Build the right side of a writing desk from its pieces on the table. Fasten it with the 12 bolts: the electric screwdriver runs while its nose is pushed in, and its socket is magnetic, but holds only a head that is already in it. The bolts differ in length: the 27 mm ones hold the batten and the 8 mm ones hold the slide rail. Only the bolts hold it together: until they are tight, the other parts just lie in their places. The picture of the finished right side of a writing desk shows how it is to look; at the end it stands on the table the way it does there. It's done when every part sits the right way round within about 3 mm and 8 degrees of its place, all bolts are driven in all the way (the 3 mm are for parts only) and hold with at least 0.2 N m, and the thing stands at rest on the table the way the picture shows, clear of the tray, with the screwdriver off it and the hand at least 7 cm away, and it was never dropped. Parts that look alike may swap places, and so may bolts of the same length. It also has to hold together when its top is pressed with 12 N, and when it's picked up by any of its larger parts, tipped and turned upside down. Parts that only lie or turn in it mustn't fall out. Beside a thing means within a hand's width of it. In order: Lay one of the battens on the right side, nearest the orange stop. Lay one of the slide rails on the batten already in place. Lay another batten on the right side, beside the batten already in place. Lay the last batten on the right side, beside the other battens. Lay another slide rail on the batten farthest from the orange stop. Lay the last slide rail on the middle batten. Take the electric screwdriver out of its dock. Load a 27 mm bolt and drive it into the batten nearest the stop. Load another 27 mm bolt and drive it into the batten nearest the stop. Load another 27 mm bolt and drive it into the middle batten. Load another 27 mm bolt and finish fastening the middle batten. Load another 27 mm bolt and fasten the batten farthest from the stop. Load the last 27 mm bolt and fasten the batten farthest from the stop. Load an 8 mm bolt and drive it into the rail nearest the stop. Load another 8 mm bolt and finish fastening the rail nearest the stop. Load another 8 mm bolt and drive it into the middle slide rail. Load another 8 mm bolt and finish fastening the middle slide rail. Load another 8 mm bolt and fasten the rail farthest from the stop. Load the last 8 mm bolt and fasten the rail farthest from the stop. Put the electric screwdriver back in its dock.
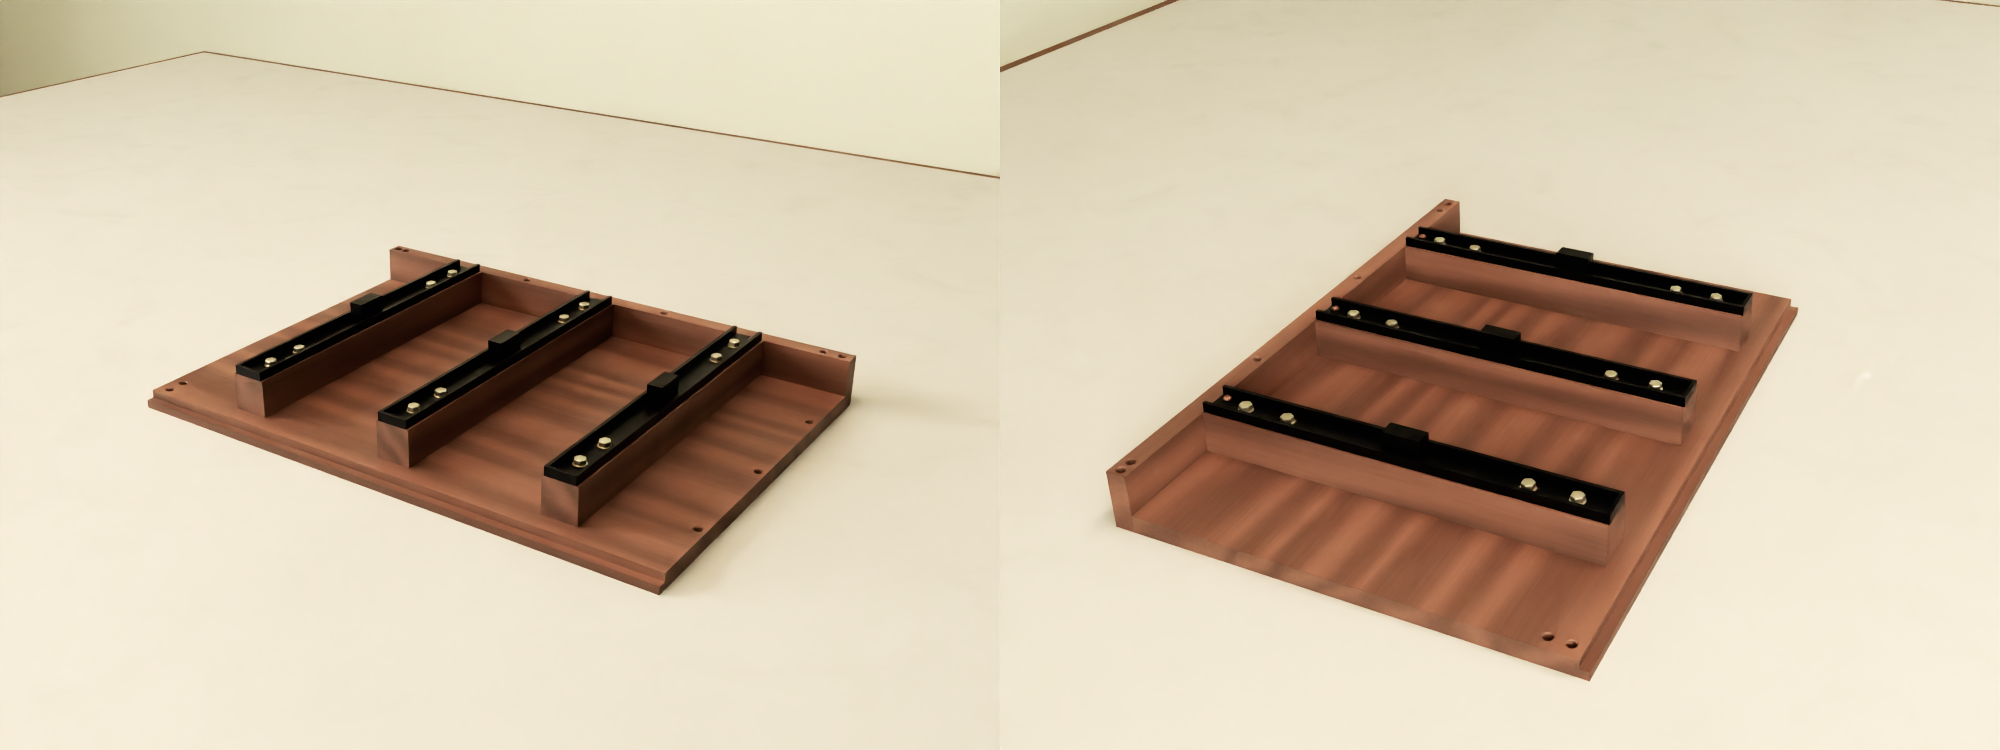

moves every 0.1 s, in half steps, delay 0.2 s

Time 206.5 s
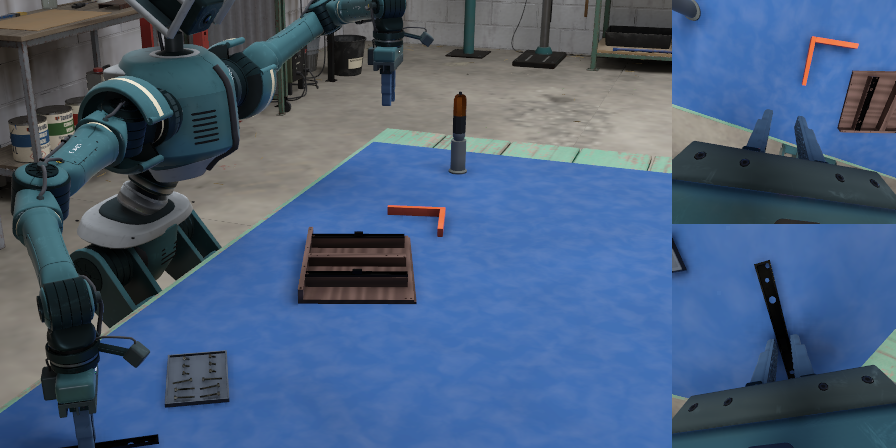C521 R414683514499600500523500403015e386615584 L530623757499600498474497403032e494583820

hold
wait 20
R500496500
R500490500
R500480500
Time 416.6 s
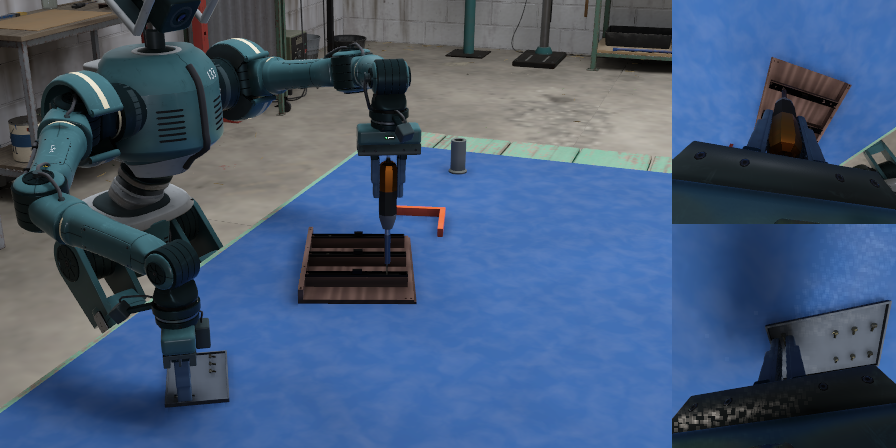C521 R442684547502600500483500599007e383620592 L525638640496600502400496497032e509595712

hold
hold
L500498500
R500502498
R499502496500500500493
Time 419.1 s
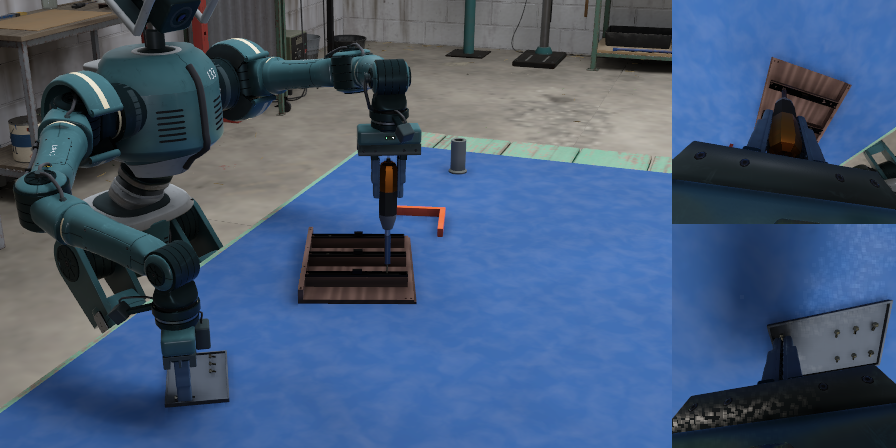C521 R442683546502600501483499598002e384620592 L525638640496600502400496497032e509595713

R500474500 L498512502
R500482500 L498508502
L498506500
L498504500
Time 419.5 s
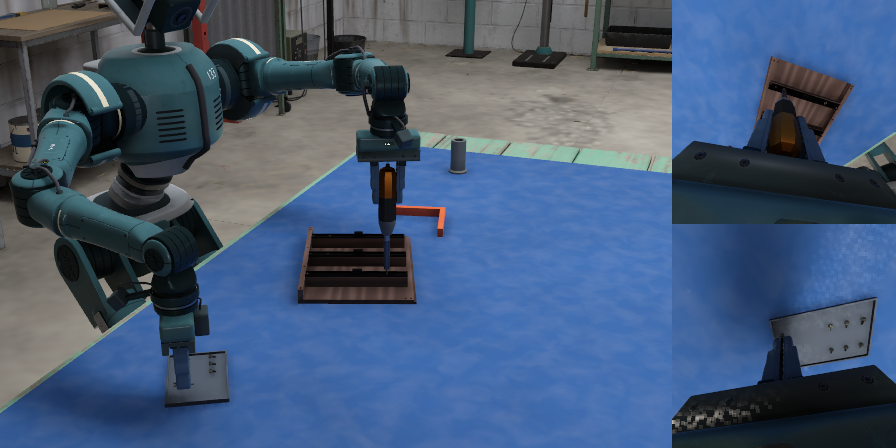C521 R442677546502600501483499599002e383618592 L524641641496600501400497497032e510597714

hold
L500502500
hold
hold
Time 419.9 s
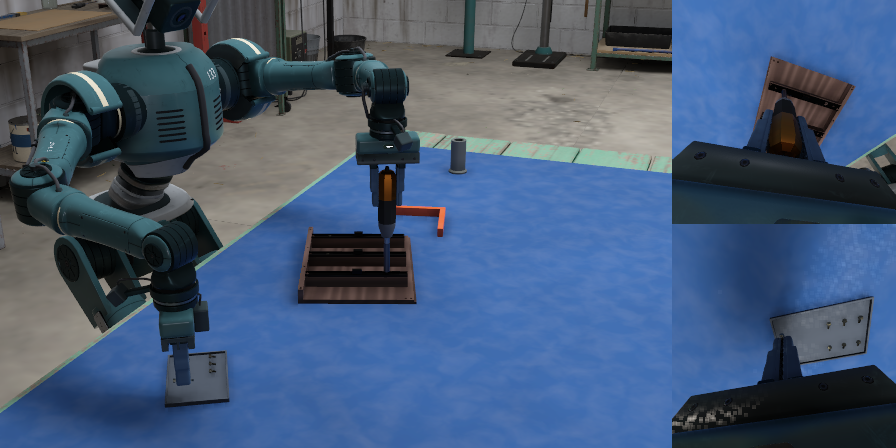C521 R442676546503600501483499599002e383618592 L524642641497600501400497497032e511597714

hold
hold
hold
hold
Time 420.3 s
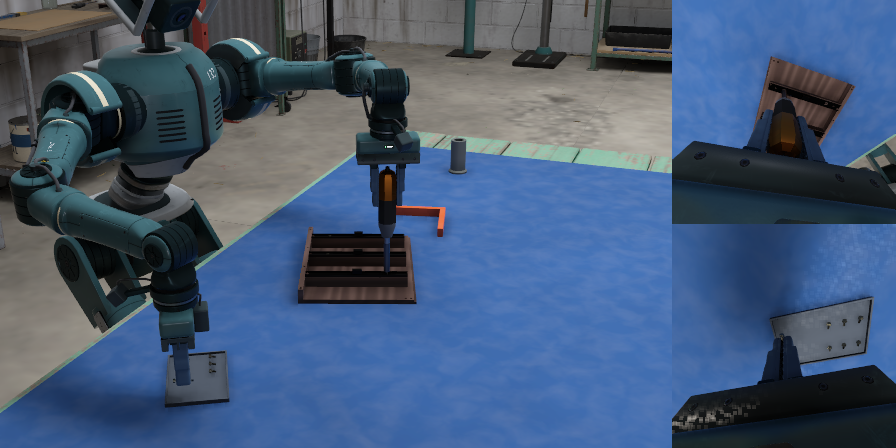C521 R442676546502600501483499599002e383618592 L524642641497600501400497497032e511597714

L502502500
L506500497
L504500497
L496500499
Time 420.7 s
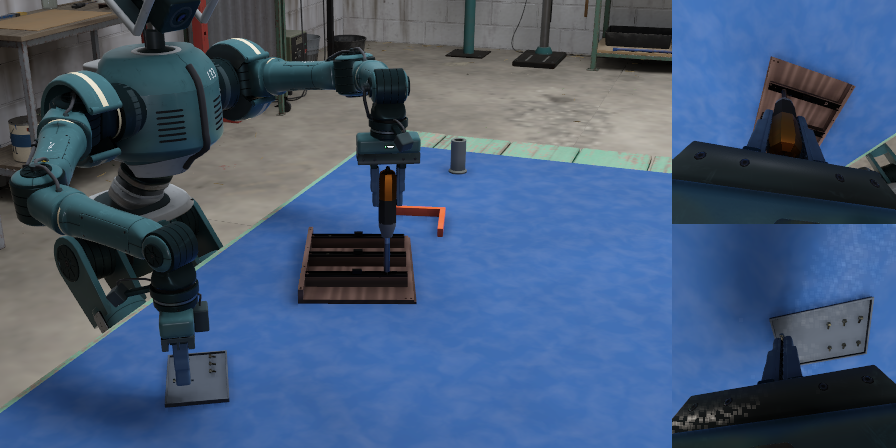C521 R442676546502600501483499599002e383618592 L525642641496600502400496497032e510597713

R500498500 L496498501
L505498503
L504500499
L497500496
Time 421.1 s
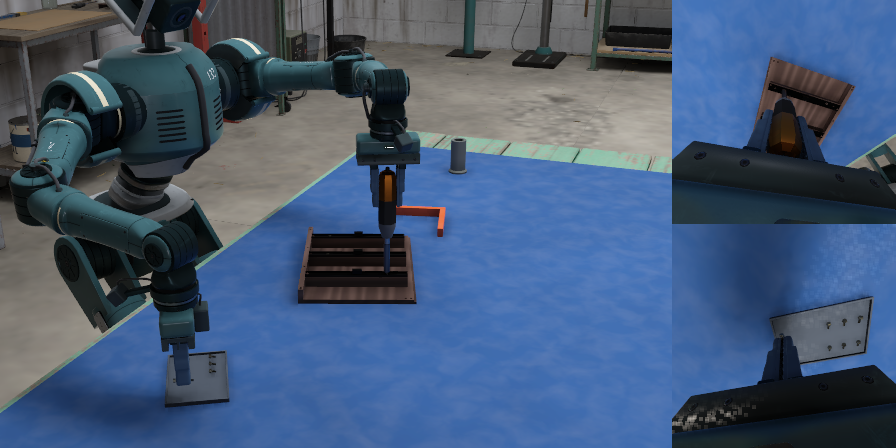C521 R442676546503600501483499598002e383618592 L525642640496600502400497497032e510598713

L496500499
L501500504
hold
L500500500
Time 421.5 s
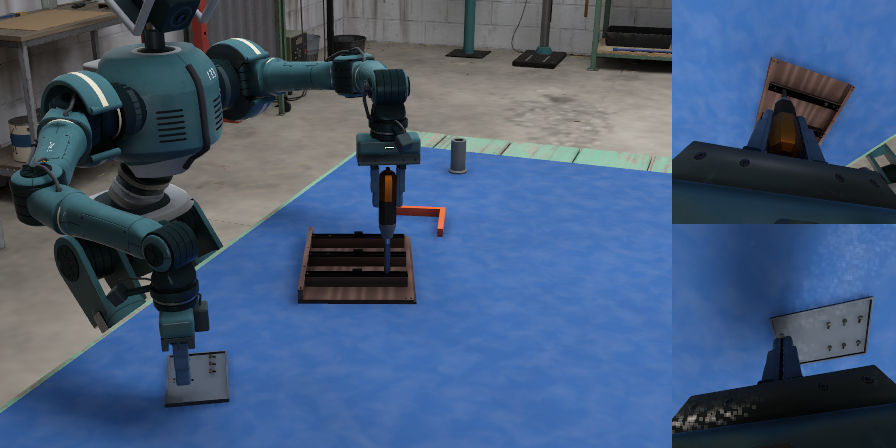C521 R442676546503600501483499599002e383618592 L525642640497600502400497497032e510598713

hold
hold
hold
hold
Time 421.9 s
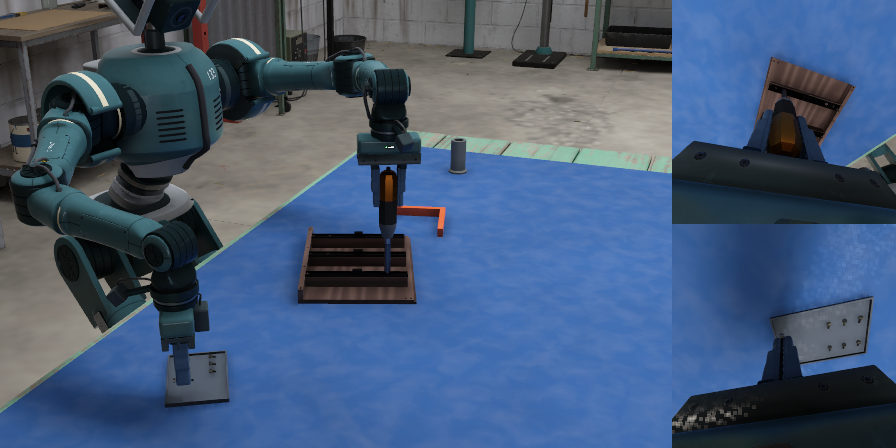C521 R442676546502600501483499599002e383618592 L525642640496600501400496497032e510598713

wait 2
L500504500
L500506500
L500508500
L500508500
L500508500
L500508500
L500508500
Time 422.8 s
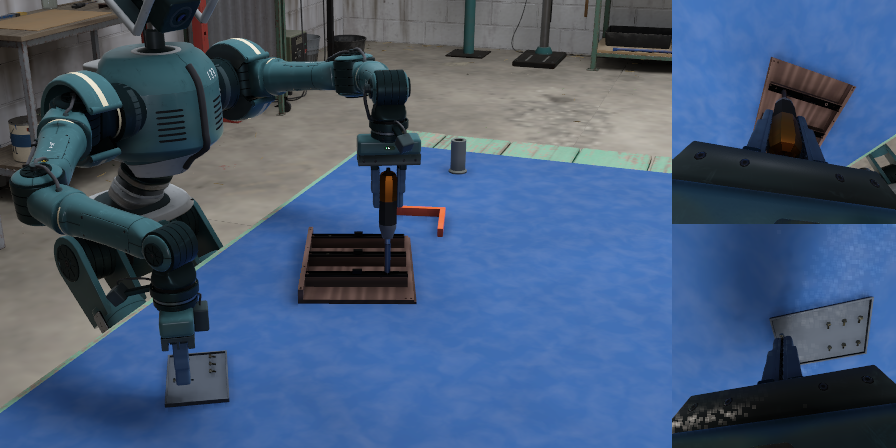C521 R442676546503600501483499599002e383618592 L525643640496600501400496497032e510598713

L500508500
hold
L500510500
hold
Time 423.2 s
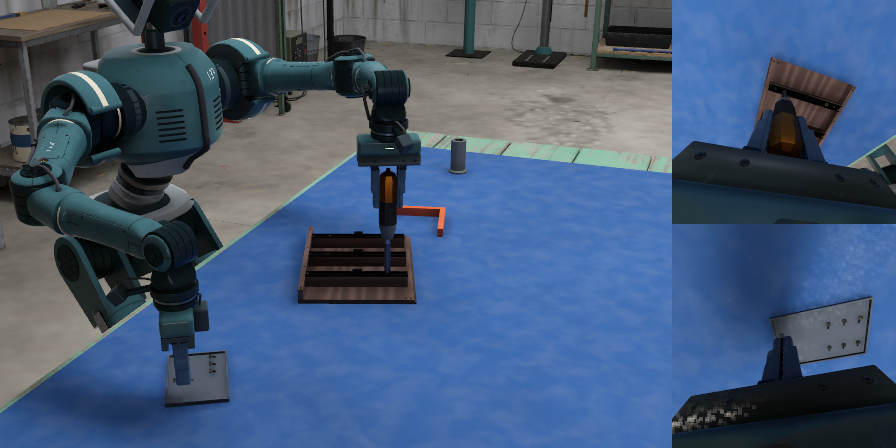C521 R442676546503600501483499599002e383618592 L525643640496600501400497497032e510598713

L500508500
hold
hold
hold
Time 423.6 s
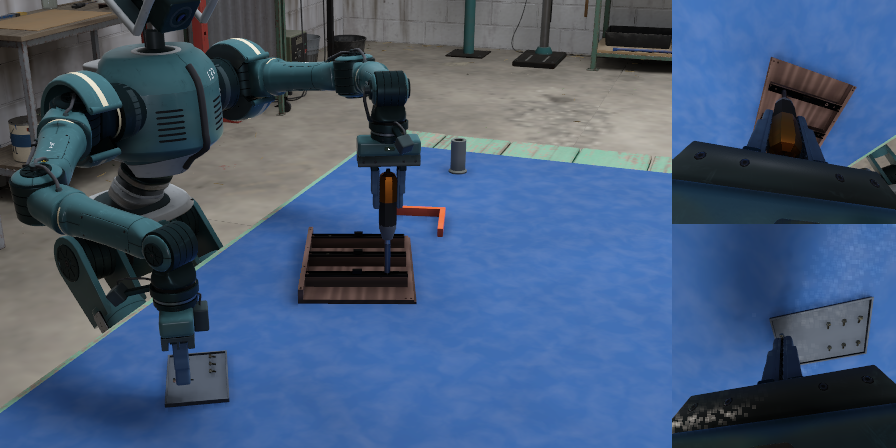C521 R442676546503600501483499599002e383618592 L525643640497600501400497497032e510598713

hold
hold
hold
hold
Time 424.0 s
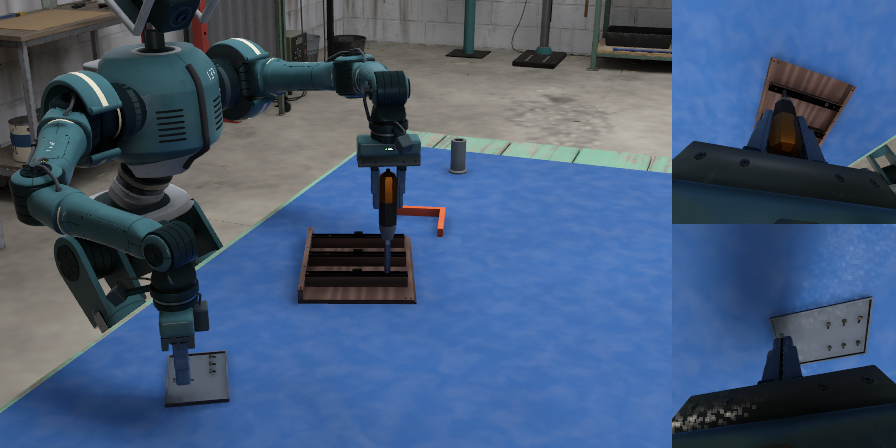C521 R442676546503600501483499599002e383618592 L525643640497600501400497497032e510598713

L500510500
L500512500
hold
L500512500
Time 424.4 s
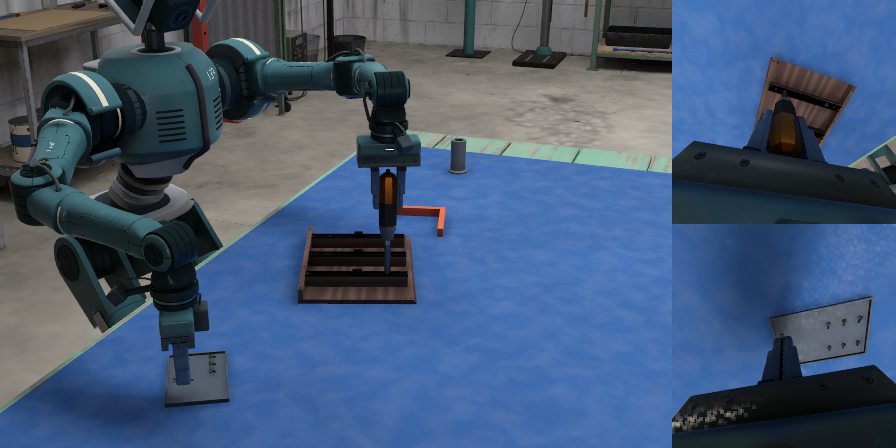C521 R442676546503600501483499599002e383618592 L525643640497600501400497497032e510598713

hold
hold
L500512500
hold
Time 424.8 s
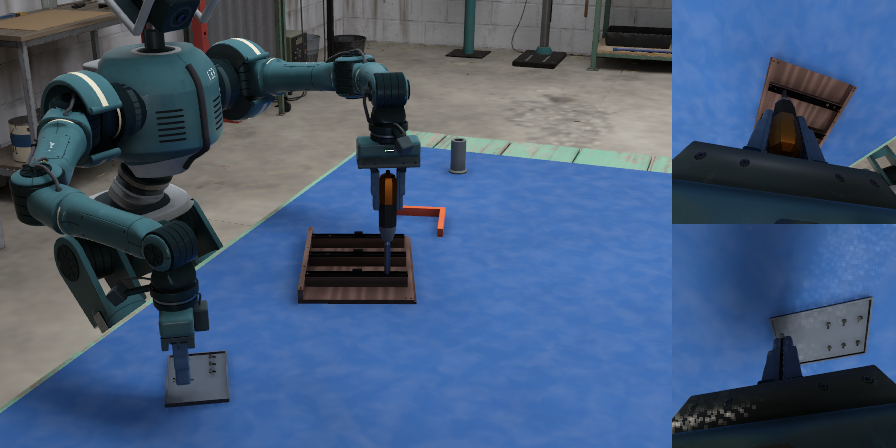C521 R442676546503600501483499599002e383618592 L525644640497600501400497497032e510598713

L500512500
hold
L500514500
hold
